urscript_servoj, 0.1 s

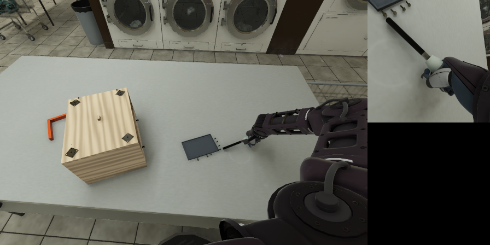R joints 56 71 -109 77 57 -34 41, 345 -501 15, -43 -18 -88, 89 -23 -39, 0, tips 30 53 86, 17 30 60, 5 29 59, -7 25 55, -18 24 54. Torso joints 744. Base. Head -26 51. Camera 119 -37 699, 56 -27 -78, -44 -90 0
servoj([0.9850, 1.2472, -1.8951, 1.3352, 0.9936, -0.5912, 0.7079])
rq_move(255)
set_thumb([0.030, 0.053, 0.086])
set_index([0.017, 0.030, 0.060])
set_middle([0.005, 0.029, 0.059])
set_ring([-0.007, 0.025, 0.055])
set_little([-0.018, 0.024, 0.054])
set_torso([0.744])
set_base([0.000, 0.000, 0.0000])
set_head([-0.4503, 0.8972])

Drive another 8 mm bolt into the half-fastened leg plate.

servoj([0.9886, 1.2422, -1.8965, 1.3223, 1.0106, -0.5826, 0.6744])
set_thumb([0.028, 0.056, 0.085])
set_index([0.018, 0.039, 0.045])
set_middle([0.005, 0.037, 0.048])
set_ring([-0.009, 0.036, 0.046])
set_little([-0.018, 0.033, 0.039])
set_base([0.000, 0.000, 0.0002])
set_head([-0.4484, 0.8970])
